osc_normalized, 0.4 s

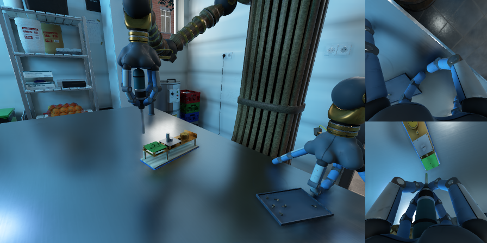R 723 -15 229, 2 -3 -100, 87 49 1, 21, tips 0 -21 174, 21 0 173, 0 20 175, -20 -1 174. L 373 440 3, 1 0 -100, -99 13 -1, 13, tips 0 17 163, 146 0 158, 0 -16 163, -146 0 157. Base. Camera 945 519 345, -57 -76 -32, -80 60 1

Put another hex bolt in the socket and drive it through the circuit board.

[0.000, 0.000, 0.000, 0.000, 0.000, 0.000, 0.94, 0.000, 0.000, 0.000, 0.000, 0.000, 0.000, 0.000, 0.000, 0.000, 0.000, 0.000, 0.000, 0.000, 0.002, -0.003, 0.000, 0.000, 0.000, 0.92, 0.000, -0.025, 0.000, 0.000, 0.000, 0.000, 0.000, 0.026, 0.000, 0.000, 0.000, 0.000, 0.000, 0.000, 0.000]
